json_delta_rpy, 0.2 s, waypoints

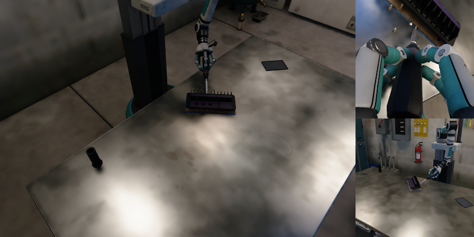R 440 10 99, 60 -55 -58, -78 -57 -27, 26, tips 0 -22 143, 15 -5 143, 5 17 142, -19 15 144, -25 -11 145. Base. Camera 1103 -917 973, -45 46 -76, 73 69 -1

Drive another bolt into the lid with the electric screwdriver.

{"arm": {"position": {"x": 0.0, "y": 0.2, "z": 0.7}, "grip": 0.07, "thumb": {"thumb_x": -3.0, "thumb_y": 24.0, "thumb_z": -16.0}, "index": {"index_x": -26.1, "index_y": 8.0, "index_z": -19.2}, "middle": {"middle_x": -10.0, "middle_y": -26.0, "middle_z": -20.0}, "ring": {"ring_x": 21.0, "ring_y": -33.0, "ring_z": -31.0}, "little": {"little_x": 38.0, "little_y": 17.0, "little_z": -32.0}}, "base": {"forward": -0.1, "left": 0.1, "turn_left": 0.0}}
